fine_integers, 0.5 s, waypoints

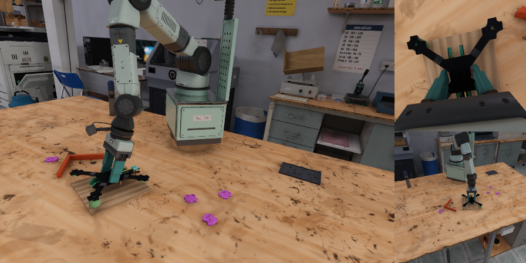R 342 285 810, 30 15 -94, 43 -90 0, 53. Camera 286 953 1220, -29 -88 -37, -96 29 7
34218,28531,81039,-29490,-6606,-5009,5286

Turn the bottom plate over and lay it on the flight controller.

34209,28525,81042,-29498,-6610,-5002,6309
